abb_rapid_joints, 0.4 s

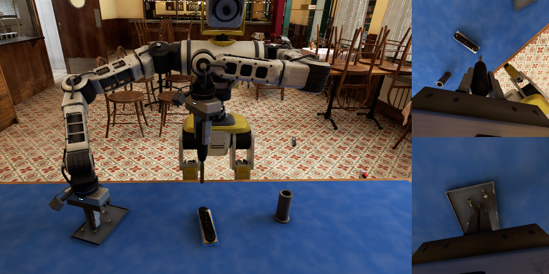R joints 57 61 -83 81 78 -66 -140, 435 -398 17, 0 0 -100, -32 -95 0, 3. L joints 90 1 -83 92 91 -97 -149, 363 -78 263, 0 0 -100, -86 -50 0, 31. Torso joints 439. Base. Camera 1024 -98 588, -90 4 -44, 4 100 2
T_ROB_R: MoveAbsJ [57.2,61.5,-83.3,80.9,77.5,-65.7,-140.2], vmax, fine, tool0;
T_ROB_R: g_MoveTo 3.4;
T_ROB_L: MoveAbsJ [90.5,1.3,-83.3,92.2,90.7,-96.7,-148.9], vmax, fine, tool0;
T_ROB_L: g_MoveTo 31.3;
Set_torso [439.2];
Set_base [0.0,0.0,0.0];

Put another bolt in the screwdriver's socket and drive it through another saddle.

T_ROB_R: MoveAbsJ [58.1,66.3,-82.7,91.6,72.2,-65.0,-133.5], vmax, fine, tool0;
T_ROB_R: g_MoveTo 6.0;
T_ROB_L: MoveAbsJ [90.6,1.3,-83.2,92.3,90.7,-96.7,-148.8], vmax, fine, tool0;
T_ROB_L: g_MoveTo 0.0;
Set_base [-0.1,0.0,0.0];
